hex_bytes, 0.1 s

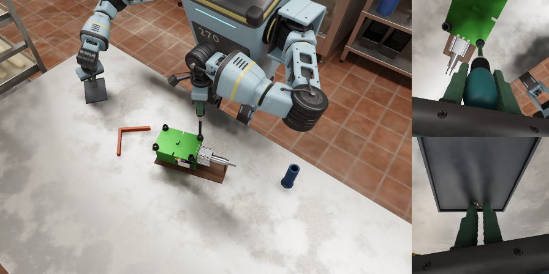R -519 1054 1088, -25 90 35, -81 0 -58, 9. L -1 784 687, -1 100 0, 7 0 100, 34. Base. Camera 1074, 2 81 58, 100 -2 0

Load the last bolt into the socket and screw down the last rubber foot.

80C803813800800800E9C8017FF80E800800800FE9800800800
